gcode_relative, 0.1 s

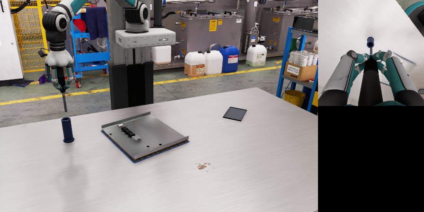R 547 -487 263, -3 -2 -100, 25 97 -3, 22, tips 0 -20 146, 19 -7 146, 11 16 146, -11 15 146, -18 -6 146. Base. Camera 1704 -528 650, -85 35 -40, 38 93 0

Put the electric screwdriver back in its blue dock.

G91 G1 X-0.3 Y-0.3 Z-0.5 A0.0 B0.0 C0.0 S24.1
